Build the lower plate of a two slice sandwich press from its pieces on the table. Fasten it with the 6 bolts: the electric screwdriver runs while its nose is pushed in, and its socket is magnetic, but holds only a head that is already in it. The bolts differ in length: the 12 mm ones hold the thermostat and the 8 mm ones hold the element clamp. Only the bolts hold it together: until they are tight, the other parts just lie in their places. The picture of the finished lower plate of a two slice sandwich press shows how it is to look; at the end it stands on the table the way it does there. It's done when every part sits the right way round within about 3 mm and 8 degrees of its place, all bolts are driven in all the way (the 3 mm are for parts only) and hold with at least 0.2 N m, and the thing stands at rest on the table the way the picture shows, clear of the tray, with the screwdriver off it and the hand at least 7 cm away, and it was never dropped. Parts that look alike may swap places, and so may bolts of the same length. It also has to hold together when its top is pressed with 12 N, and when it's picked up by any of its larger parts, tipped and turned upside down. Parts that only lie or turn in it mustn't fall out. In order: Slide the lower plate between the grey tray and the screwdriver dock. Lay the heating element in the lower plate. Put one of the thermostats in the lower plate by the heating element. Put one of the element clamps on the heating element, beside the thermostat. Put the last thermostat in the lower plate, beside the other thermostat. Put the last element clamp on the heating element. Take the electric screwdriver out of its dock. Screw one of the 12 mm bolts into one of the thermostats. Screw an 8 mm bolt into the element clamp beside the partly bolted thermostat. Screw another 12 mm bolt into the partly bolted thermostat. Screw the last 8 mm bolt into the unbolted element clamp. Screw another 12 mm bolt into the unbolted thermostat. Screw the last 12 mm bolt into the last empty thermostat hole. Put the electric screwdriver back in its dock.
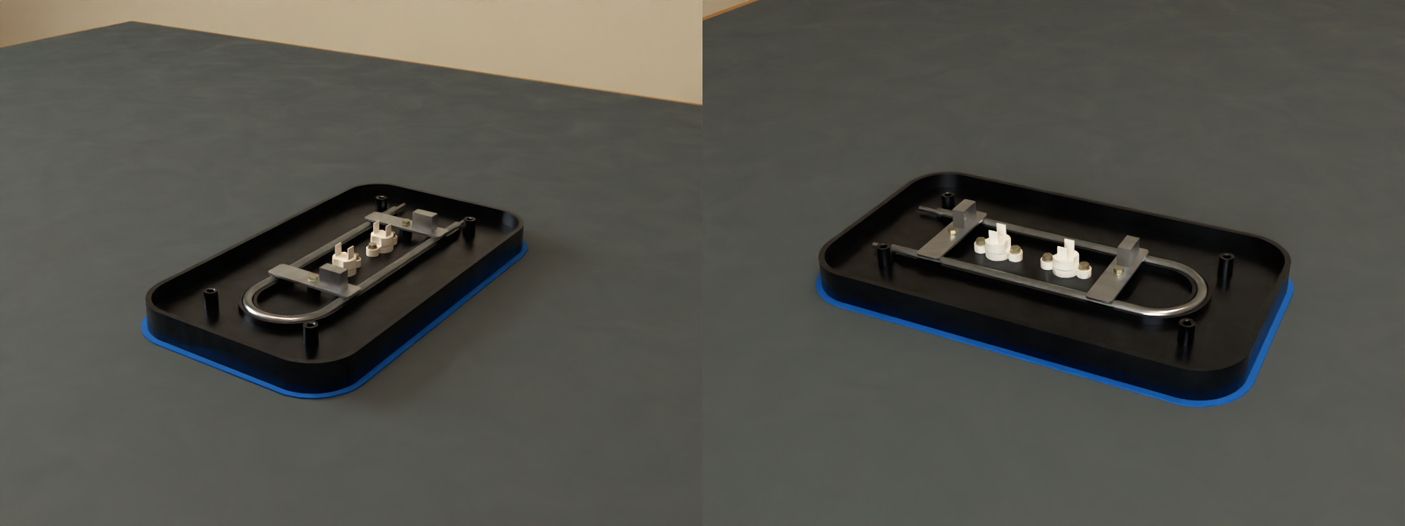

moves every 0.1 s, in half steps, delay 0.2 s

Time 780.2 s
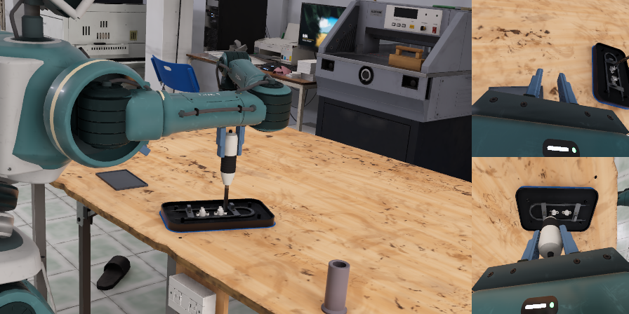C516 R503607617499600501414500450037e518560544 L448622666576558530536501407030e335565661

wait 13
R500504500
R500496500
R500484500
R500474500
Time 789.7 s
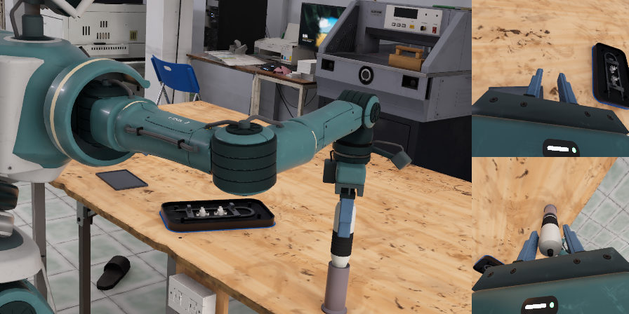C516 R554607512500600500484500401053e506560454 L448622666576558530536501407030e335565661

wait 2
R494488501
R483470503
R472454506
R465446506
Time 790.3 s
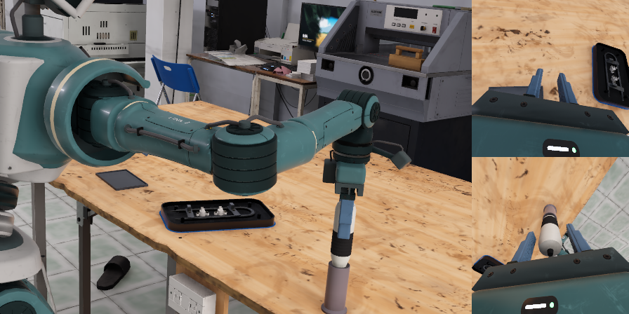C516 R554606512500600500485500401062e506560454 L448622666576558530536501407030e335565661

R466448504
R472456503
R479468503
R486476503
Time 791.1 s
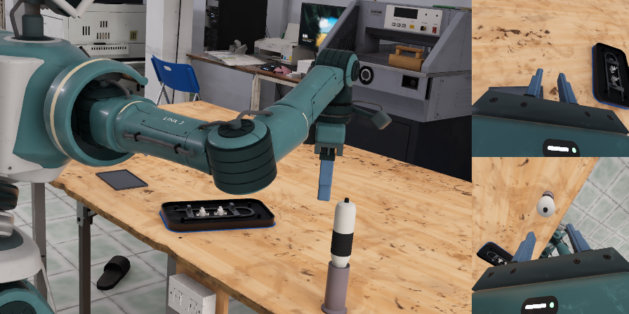C516 R544590514500600500485500401062e505559453 L448622666576558529536501407030e335565661

R500500500
hold
hold
hold
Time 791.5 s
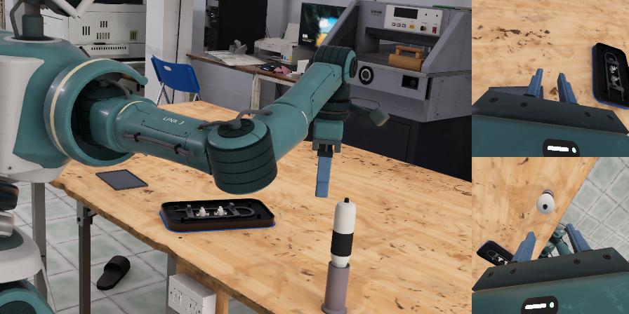C516 R543589514500600500485500401062e505559453 L448622666576558529536501407030e335565661

hold
hold
hold
hold
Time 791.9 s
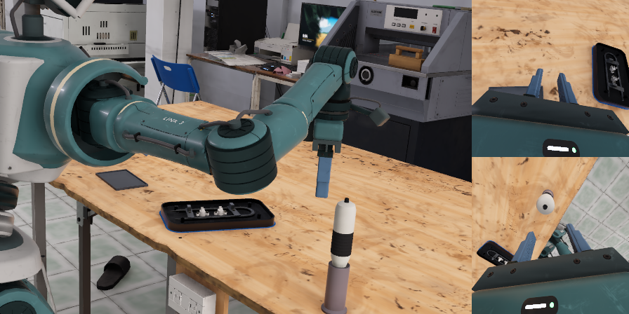C516 R543590514500600500485500401062e505559453 L448622666576558530536501407030e335565661

hold
hold
hold
hold
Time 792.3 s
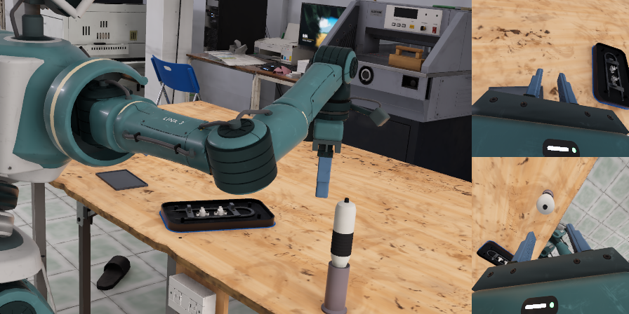C516 R543590514500600500485500401062e505559453 L448622666576558530536501407030e335565661

done
